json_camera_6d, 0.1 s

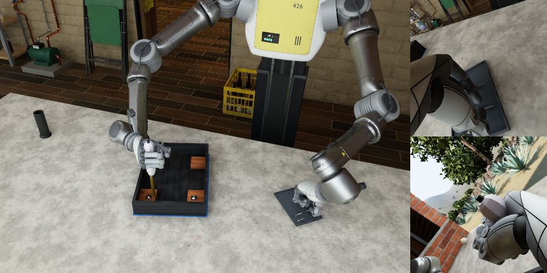R -94 53 1029, 98 9 -17, -18 55 -81, 0, tips 23 66 114, 22 45 69, 6 44 69, -10 40 64. L 332 232 1114, 4 79 61, 44 53 -72, 0, tips 18 -38 122, 19 -63 124, 7 -47 80, -11 -43 71. Base. Camera 863, 0 -81 -59
{"right": {"position": [-0.094, 0.053, 1.029], "rotation": [-0.021, -0.830, -0.558, -0.185, 0.552, -0.813], "gripper": 0.000, "thumb": [0.023, 0.066, 0.114], "index": [0.022, 0.045, 0.069], "middle": [0.006, 0.044, 0.069], "ring": [-0.010, 0.040, 0.064]}, "left": {"position": [0.332, 0.232, 1.114], "rotation": [0.898, -0.298, 0.323, 0.437, 0.533, -0.724], "gripper": 0.000, "thumb": [0.018, -0.038, 0.122], "index": [0.019, -0.063, 0.124], "middle": [0.007, -0.047, 0.080], "ring": [-0.011, -0.043, 0.071]}, "base": [0.000, 0.000, 0.000]}

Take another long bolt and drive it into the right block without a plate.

{"right": {"position": [-0.094, 0.057, 1.031], "rotation": [-0.033, -0.832, -0.554, -0.184, 0.550, -0.814], "gripper": 0.000, "thumb": [0.024, 0.069, 0.112], "index": [0.023, 0.051, 0.062], "middle": [0.005, 0.046, 0.066], "ring": [-0.011, 0.047, 0.058]}, "left": {"position": [0.335, 0.240, 1.121], "rotation": [0.898, -0.298, 0.322, 0.437, 0.533, -0.724], "gripper": 0.002, "thumb": [0.018, -0.037, 0.122], "index": [0.019, -0.064, 0.124], "middle": [0.007, -0.047, 0.080], "ring": [-0.011, -0.043, 0.072]}, "base": [0.000, 0.000, 0.000]}
